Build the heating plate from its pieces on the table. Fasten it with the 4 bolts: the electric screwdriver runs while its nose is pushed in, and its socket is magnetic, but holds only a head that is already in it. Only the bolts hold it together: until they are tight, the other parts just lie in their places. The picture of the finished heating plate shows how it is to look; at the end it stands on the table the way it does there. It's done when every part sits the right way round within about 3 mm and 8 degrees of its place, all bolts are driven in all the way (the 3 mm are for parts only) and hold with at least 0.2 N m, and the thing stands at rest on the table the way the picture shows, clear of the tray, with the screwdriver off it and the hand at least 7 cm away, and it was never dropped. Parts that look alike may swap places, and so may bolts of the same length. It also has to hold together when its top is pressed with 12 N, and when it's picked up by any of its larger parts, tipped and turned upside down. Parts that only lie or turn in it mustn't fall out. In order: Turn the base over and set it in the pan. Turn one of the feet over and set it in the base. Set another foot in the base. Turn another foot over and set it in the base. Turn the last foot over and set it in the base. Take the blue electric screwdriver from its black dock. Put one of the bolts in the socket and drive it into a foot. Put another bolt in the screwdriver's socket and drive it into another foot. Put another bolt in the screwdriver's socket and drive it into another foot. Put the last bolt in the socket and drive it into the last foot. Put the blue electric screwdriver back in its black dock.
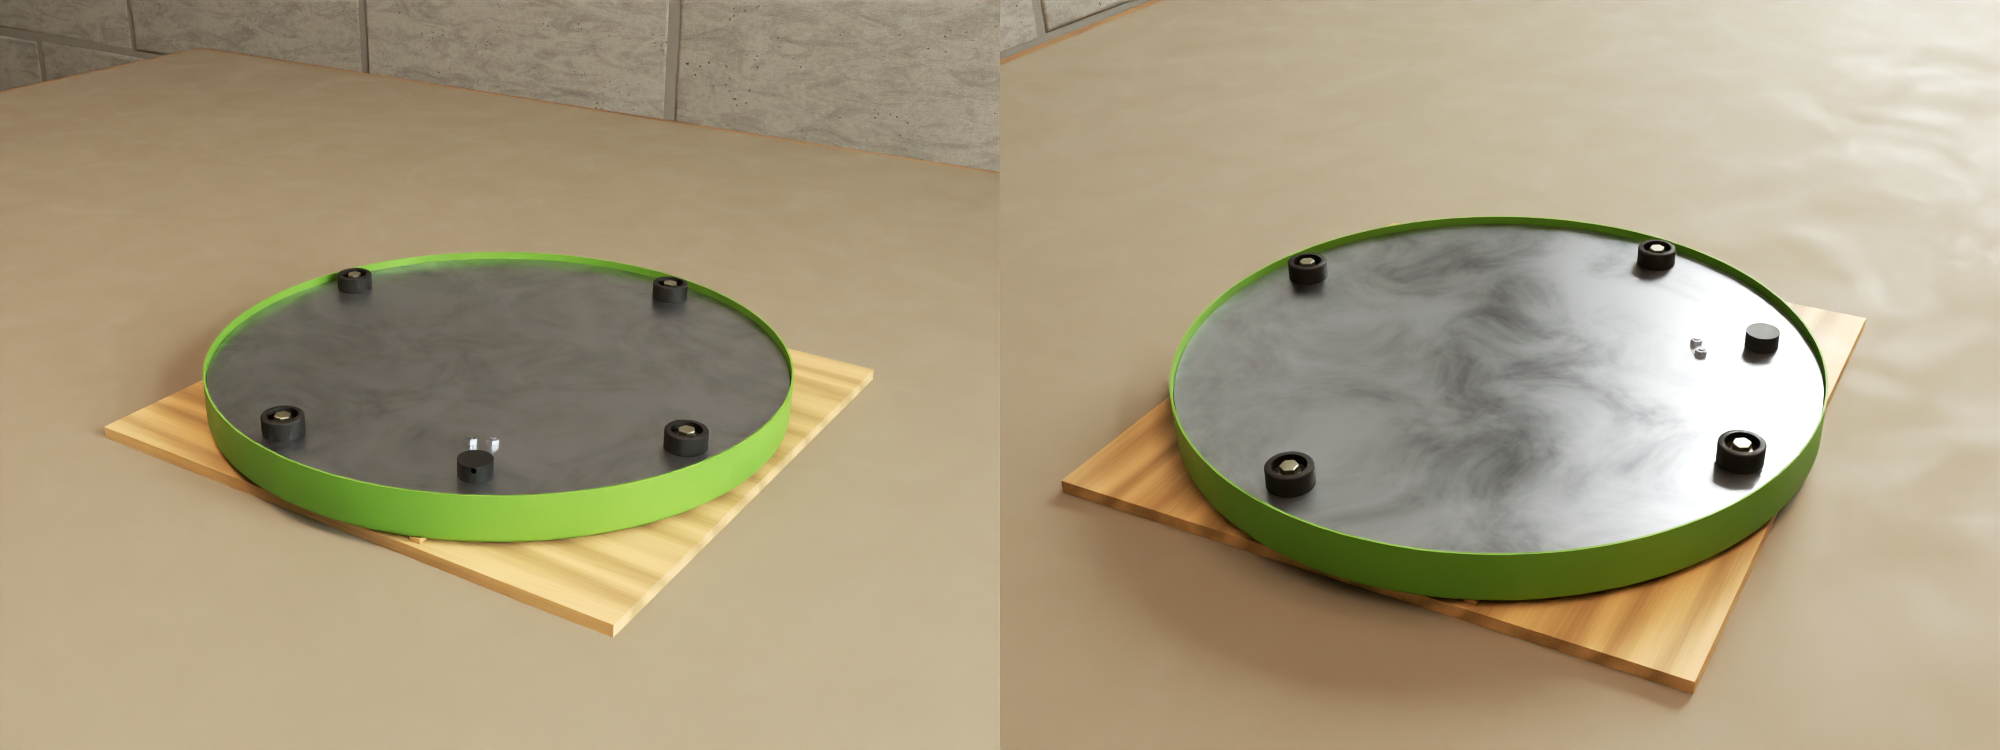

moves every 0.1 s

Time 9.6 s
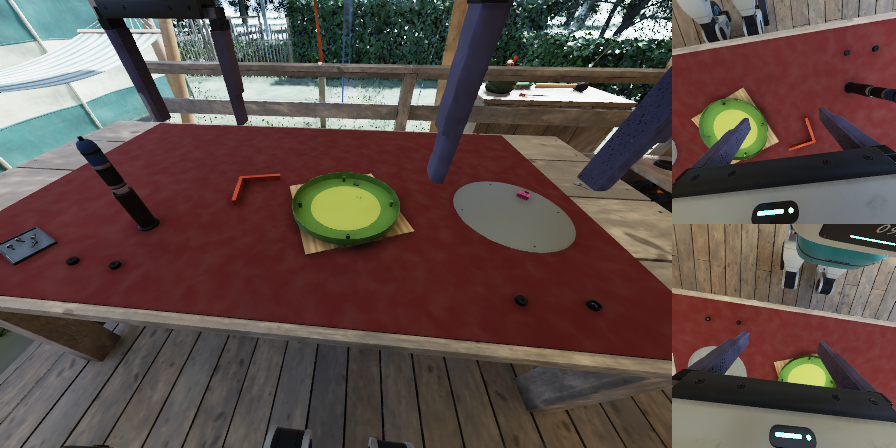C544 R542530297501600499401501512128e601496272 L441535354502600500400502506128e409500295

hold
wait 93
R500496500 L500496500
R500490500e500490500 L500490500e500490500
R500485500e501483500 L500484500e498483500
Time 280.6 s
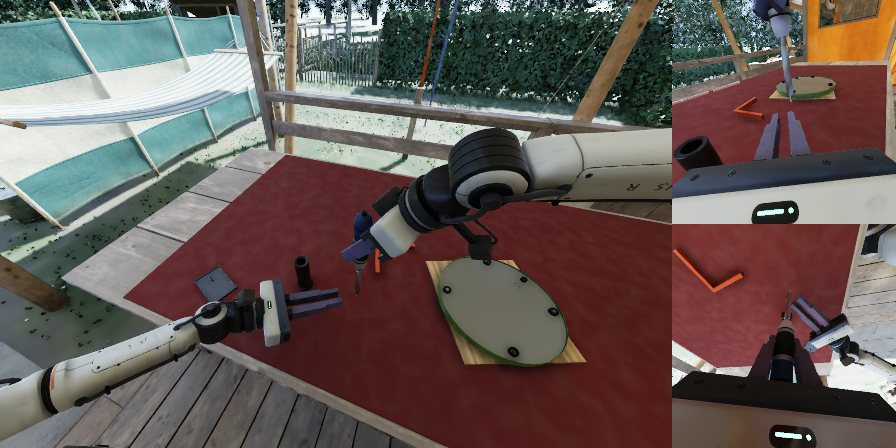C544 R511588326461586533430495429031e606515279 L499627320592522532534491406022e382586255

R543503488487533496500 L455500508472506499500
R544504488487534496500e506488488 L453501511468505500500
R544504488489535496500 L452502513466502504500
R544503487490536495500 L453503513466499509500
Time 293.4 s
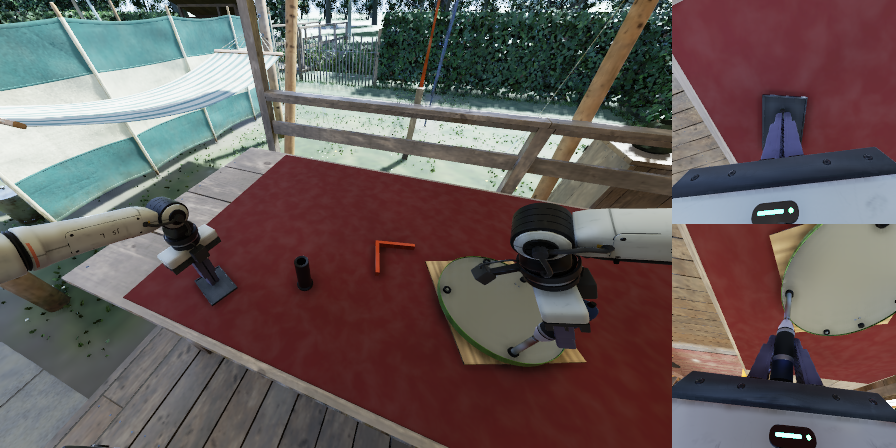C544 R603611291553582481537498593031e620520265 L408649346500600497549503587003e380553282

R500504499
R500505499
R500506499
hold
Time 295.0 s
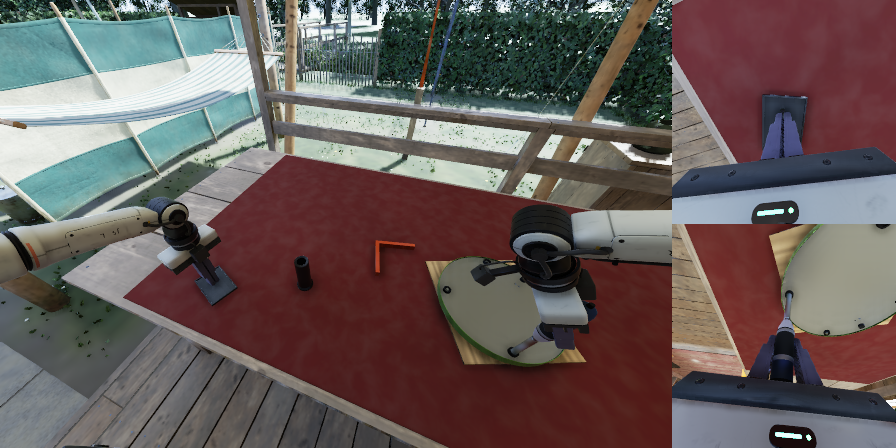C544 R603612291553582481537498593031e621520265 L408649346500600497549503587003e380553282

hold
hold
hold
hold
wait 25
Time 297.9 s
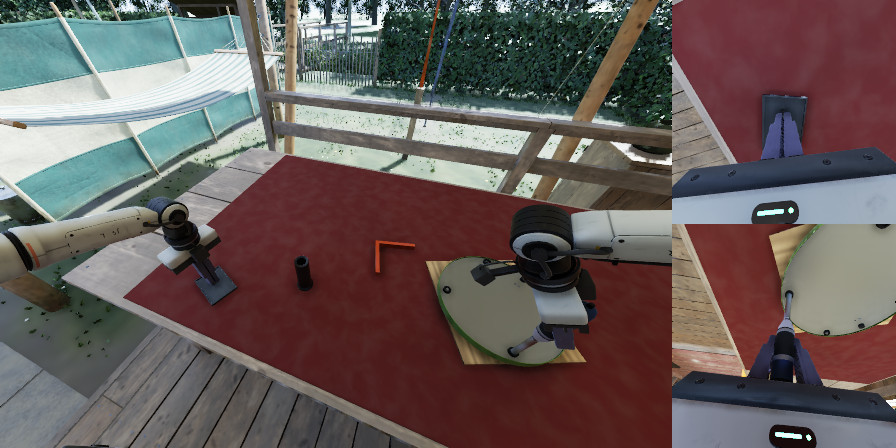C544 R603612291553582481537498593031e621520265 L408649346500600497549503587003e380553282

hold
hold
hold
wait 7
R500501500 L500495500
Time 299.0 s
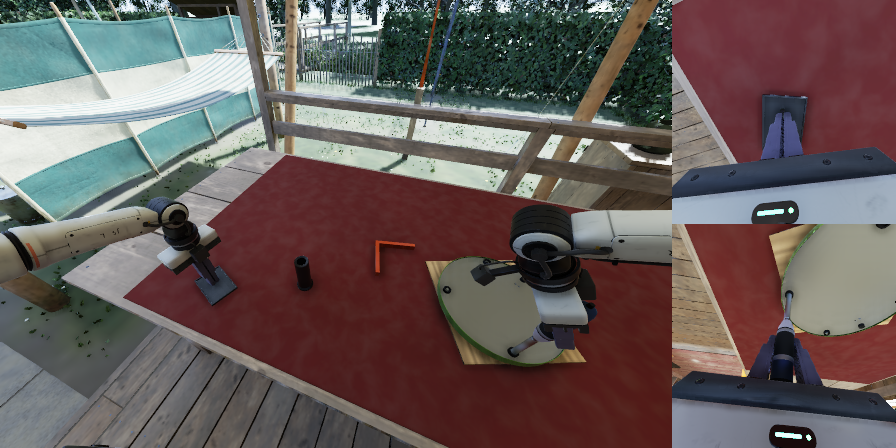C544 R603612291553582481537498593031e621520265 L408649346500600497549503587003e380553282

R500493500 L501485500
R498483501500499501500 L507477499501506495500
R494474503500496501500 L516475496503516489500
R480474509500488500500 L522482493504523484500
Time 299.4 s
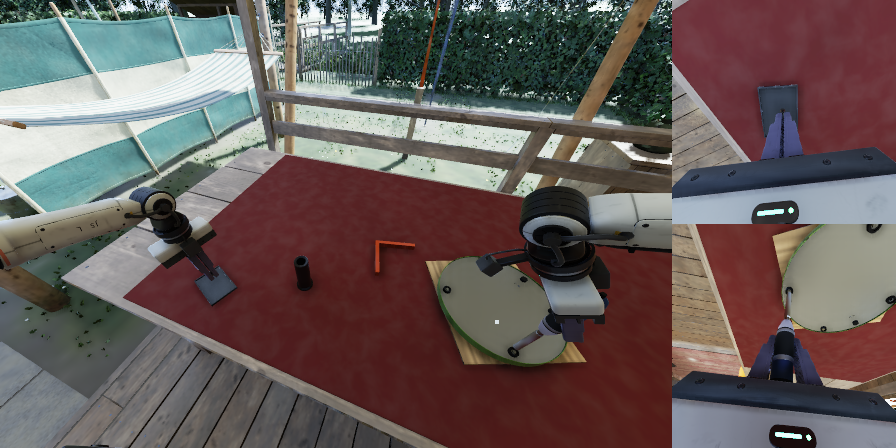C544 R601603292553583484532498595031e621518263 L413639344511599499562494578003e376550279

R464482516500479500500 L526492491504527481500
R454488521500473499500e472484528 L528498490504529480500
R451490521500472500500 L528497489505530480500
R450491521500472501500 L529496489508529479500
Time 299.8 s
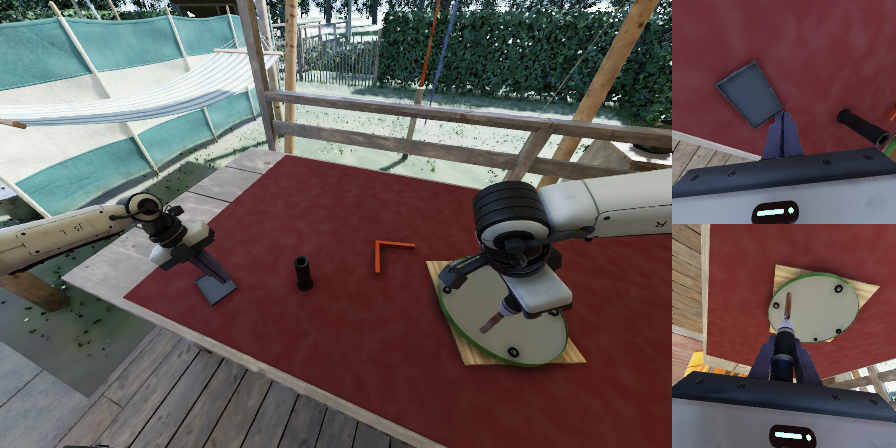C544 R582598300556583506492498600031e610511274 L425637339539592494584467543003e374552275

R451492521500471501500 L531496489510528479500
R450491521500471500500e469488518 L531496489513526479500
R449489520500472500500 L532495488515525478500
R448489520500472500500 L532494488518522478500
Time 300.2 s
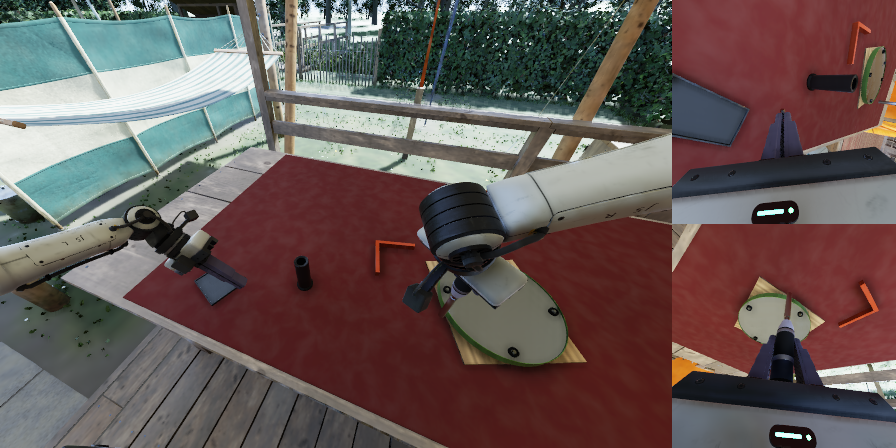C544 R561594310548582529450499586031e596507282 L439634333564576491576436500003e374557273

R449490520500472501500 L533494488520520478500
R449491520500471501500 L533494488522518478500e500513492
R449491519500471501500 L534494488525515478500
R448489519500472500500e481494505 L536494487528512480500
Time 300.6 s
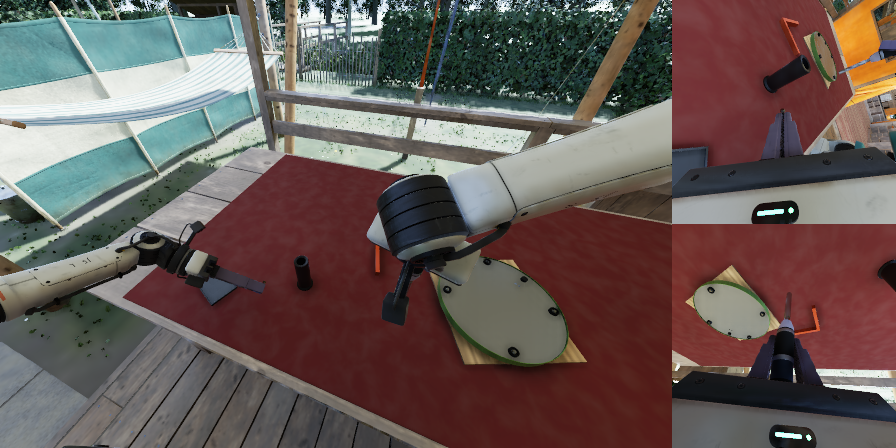C544 R539589319531583547418499557031e586504286 L454631327584554496547423457003e374563269

R447489519501472500500 L538493487530509482500
R447492516501473501500 L539492488532505484500
R450498513500476501500 L540493487533502486500
R460504507500483501500 L541494486534500491500
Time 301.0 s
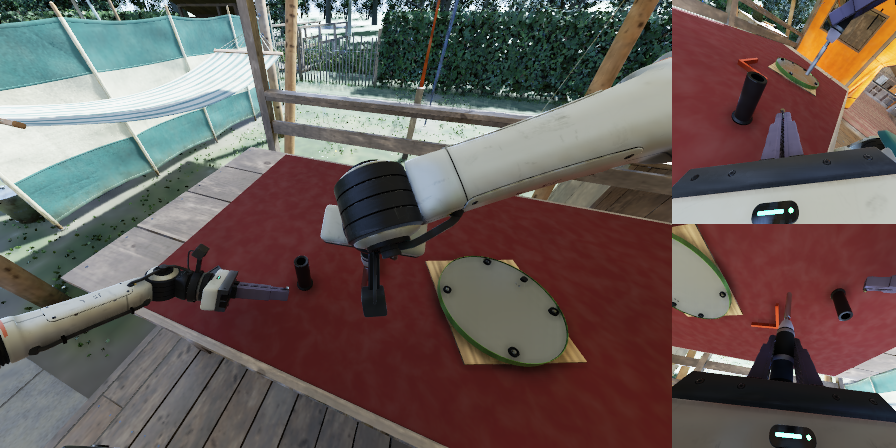C544 R516587327511583555402499522031e578504289 L472629322594531511527445421003e374571261

R472510500500492501500 L543495486535497496500
R485510497 L544495486535495500500
R495505498500500500500 L544496487532494503500
L539498493524495504500
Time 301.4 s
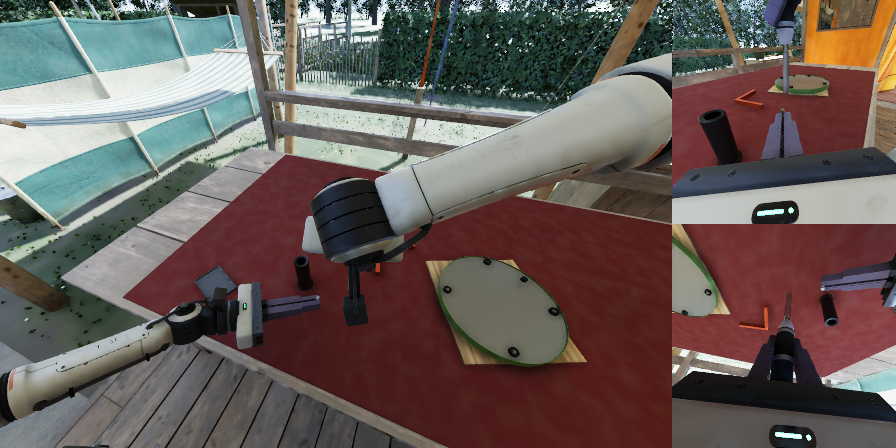C544 R511591327509583555402499517031e572506292 L492628317593522531534490406003e377581251

L533502501513497502500
L527504505505499501500
L521504505
L514504504
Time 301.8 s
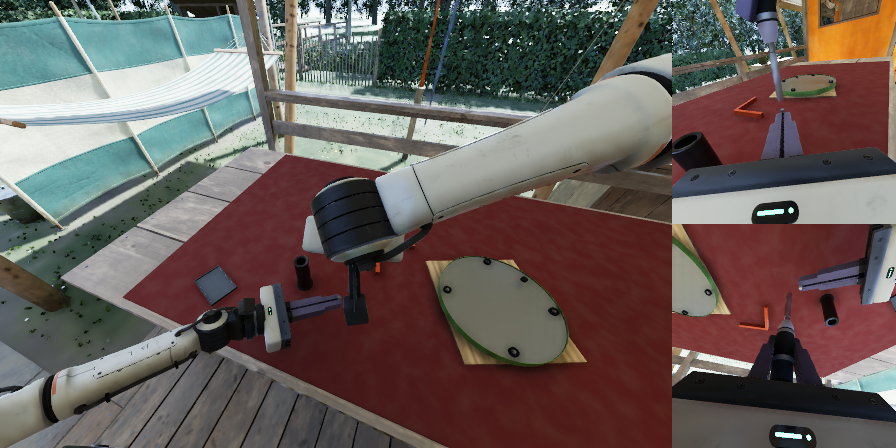C544 R511591327509583555402499518031e572506292 L503629319592520535536498407003e383589253

L509503503
L505501502
L502500501
hold
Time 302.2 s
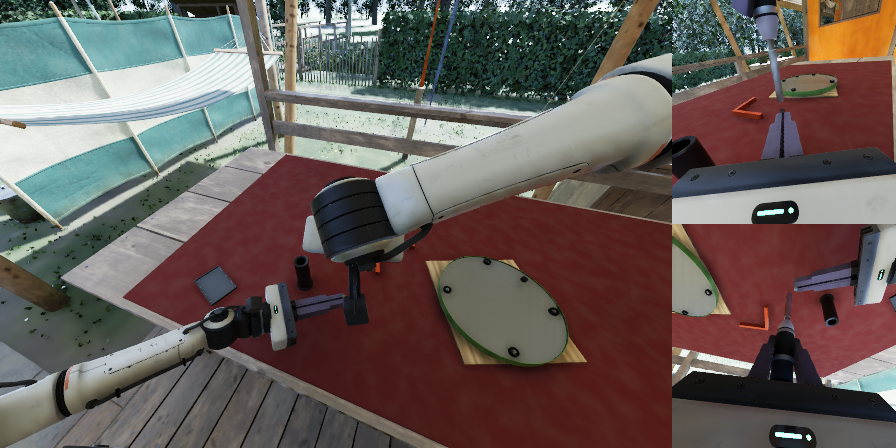C544 R511591327509583555402499518031e572506292 L504630320592521534536498407003e385590255

hold
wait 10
L502499501
L505499502
L506498502
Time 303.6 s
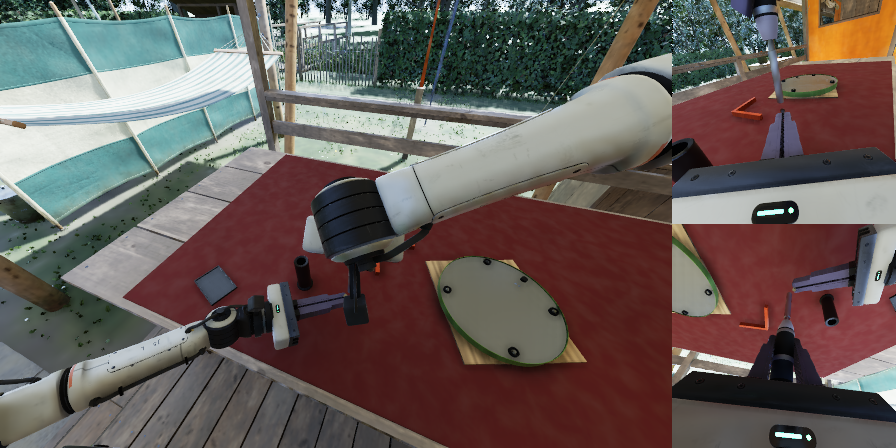C544 R511591327509583555402499518031e572506292 L506629320592521534536498407003e386590256

L505498503
L505498503
L506498503
hold
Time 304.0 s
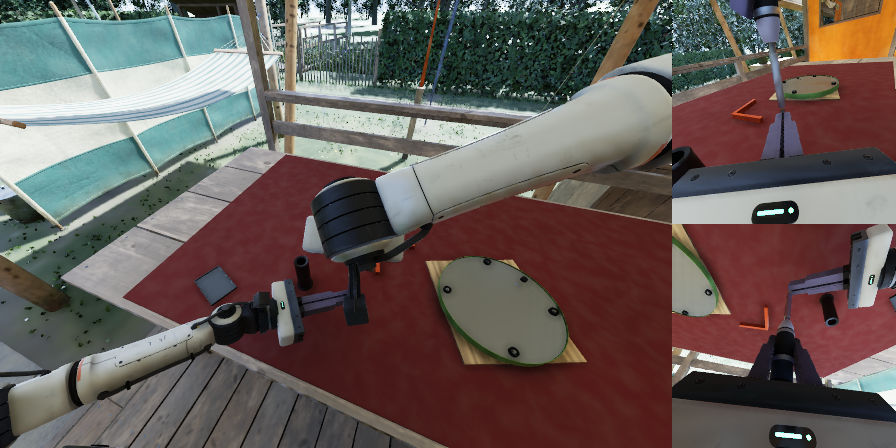C544 R511591327509583555402499518031e572506292 L508628322592520534536498407003e387590258

L501499500
hold
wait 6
L500498500
L501496500
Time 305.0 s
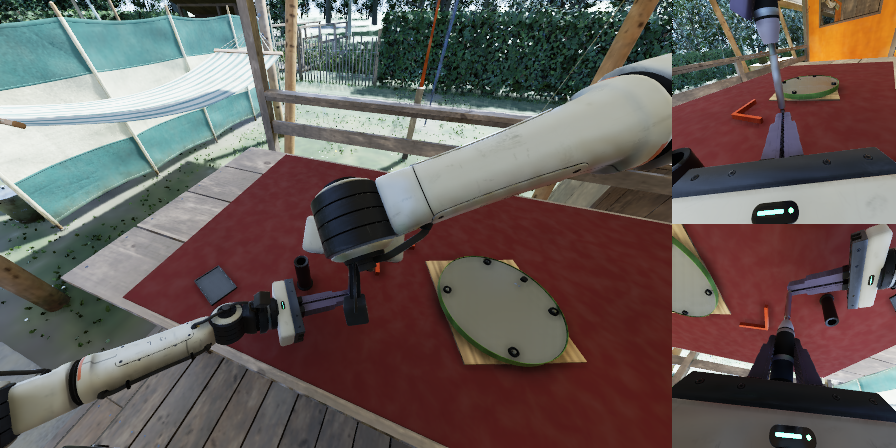C544 R511591327509583555402499518031e572506292 L508628321592521534536498407003e387590259

L501496500
R499499500500497500500 L500496501
R498499500500487500500e514497496
R496500499500476500500
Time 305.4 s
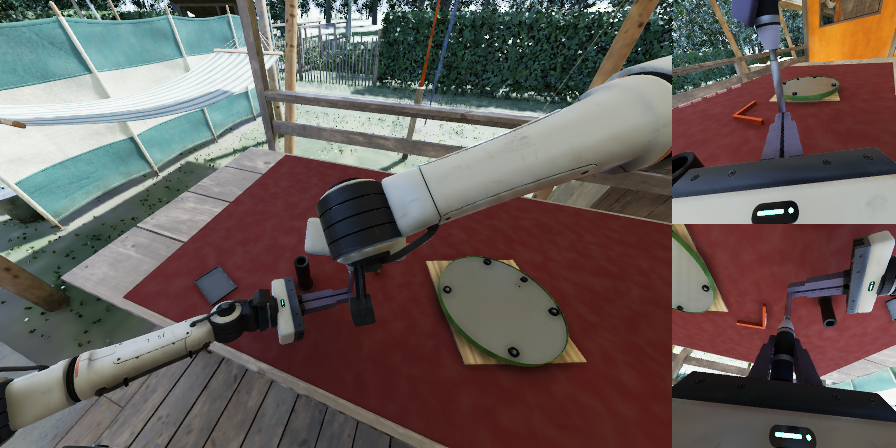C544 R510591327504583556400499509031e575506291 L508627322592521534536498407003e387589259

R495499499499464501500
R494500498499457500500
R494499496500458500500e544506481
R495499495500461499500e531499481 L500500500
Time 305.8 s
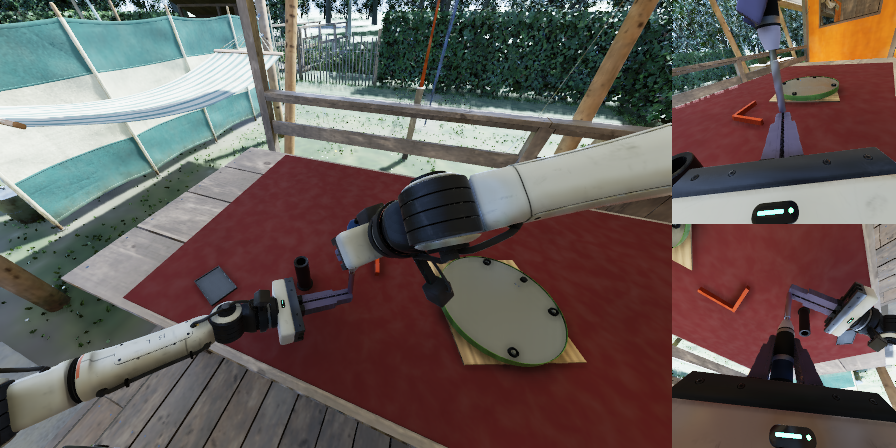C544 R507591328471583548413498451031e595509284 L508627321592521534536498407002e386589259

R496499495500466499500
R497499496500472500500
R498499498500482500500
R499499499500493499500 L499499500
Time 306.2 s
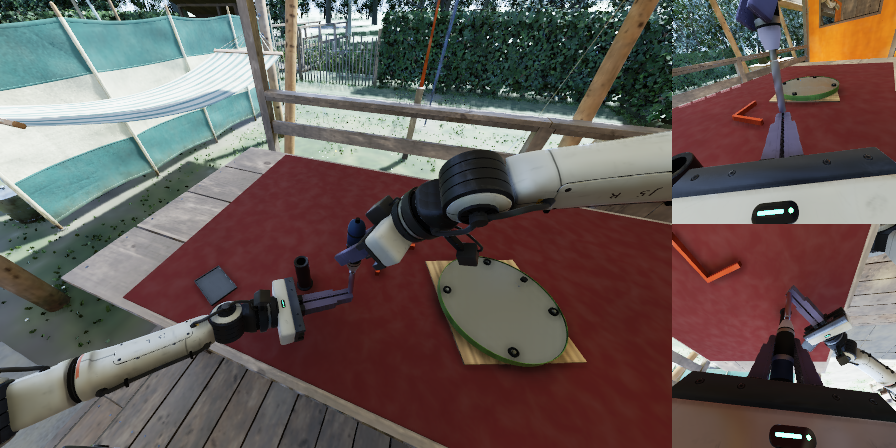C544 R505591328454582534439498421031e603512280 L508627321592521535536498407003e386589259

hold
L500499500
hold
hold
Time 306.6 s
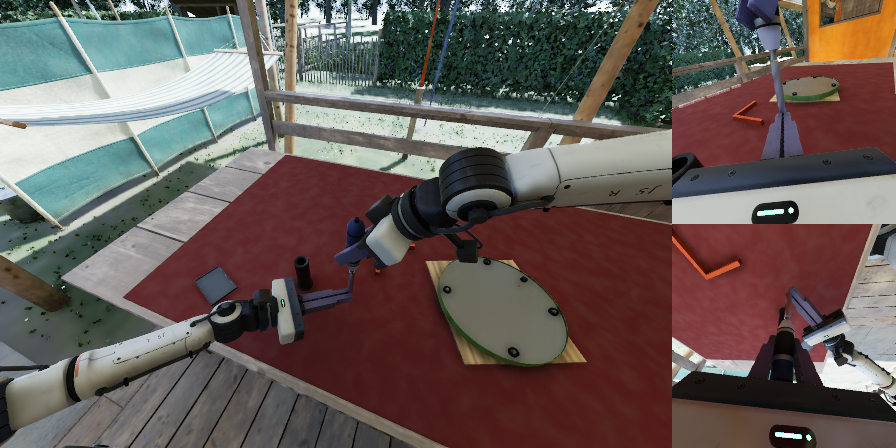C544 R505591328454583532441499419031e603512280 L508627322592521534536498407003e386589260

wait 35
L500500500500500500514
L500500500500500500512
hold
hold
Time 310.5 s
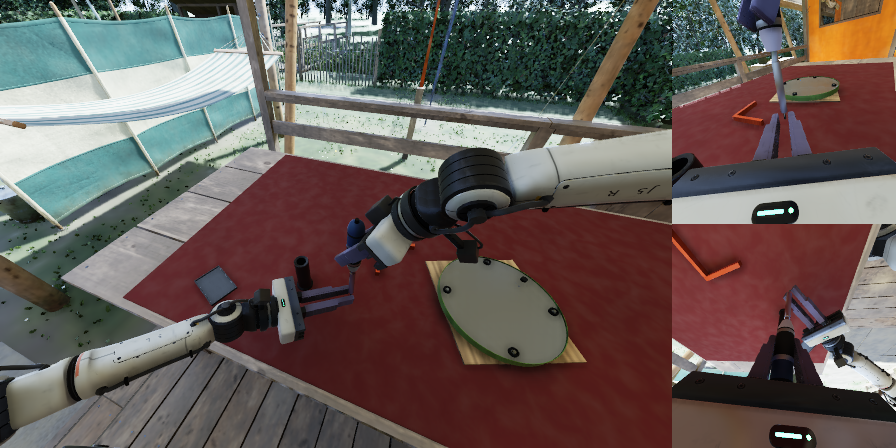C544 R505591327454583532441499419031e603511280 L508627322592521534536498407016e386589260

R500498500 L499500499
R502492500 L493499497
R506485502500501500500e504491493 L484498494
R520487507500505500500 L482495493
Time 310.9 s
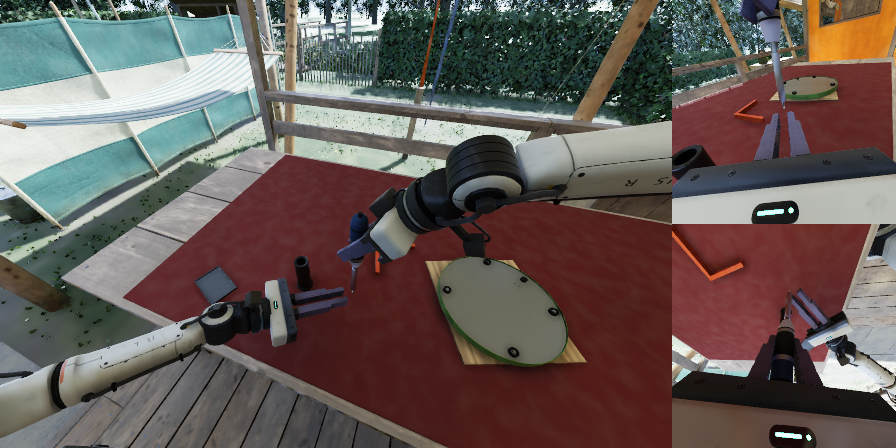C544 R507587328455583533440499420031e604510279 L504626320591521534536498407015e384588257

R537495513500510500500 L486491494
R547501516500513500500 L493493497
R549502517500513500500e523505478
R548501517500513499500 L500499500
